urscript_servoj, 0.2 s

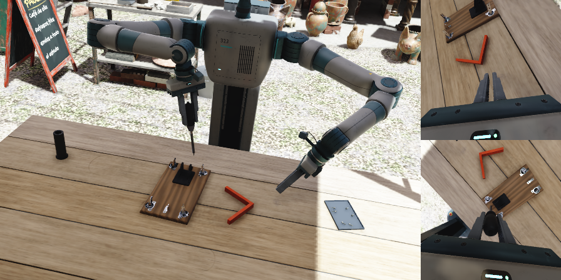R joints 102 37 -91 116 -78 82 39, 526 -105 245, 1 16 -99, 64 -76 -12, 33. L joints 83 57 -97 96 111 -56 102, 622 259 84, 6 -53 -84, -95 23 -22, 11. Torso joints 662. Base. Camera 1760 149 982, -83 -12 -54, -19 98 8
servoj([1.7758, 0.6433, -1.5925, 2.0250, -1.3588, 1.4343, 0.6874]) # right
rq_move(190) # right
servoj([1.4440, 0.9933, -1.6874, 1.6712, 1.9398, -0.9744, 1.7750]) # left
rq_move(234) # left
set_torso([0.662])
set_base([0.000, 0.000, 0.0000])

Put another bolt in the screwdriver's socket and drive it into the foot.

servoj([1.7977, 0.6750, -1.6410, 2.1117, -1.3771, 1.5079, 0.6123]) # right
rq_move(210) # right
servoj([1.4921, 1.0280, -1.7243, 1.6111, 1.8447, -1.0635, 1.6147]) # left
set_base([0.000, 0.000, -0.0001])
